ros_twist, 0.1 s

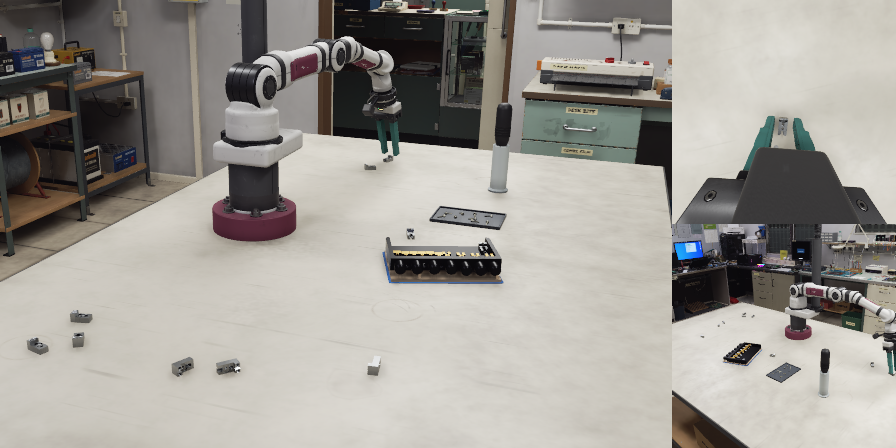R 104 630 31, 8 24 -97, 95 -32 0, 27. Camera 661 -1350 532, -32 89 -33, 94 34 1

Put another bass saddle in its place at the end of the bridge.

twist: {linear: {x: 0.000, y: 0.000, z: -0.010}, angular: {x: 0.00, y: 0.00, z: 0.00}}
gripper: {position: 0.027}
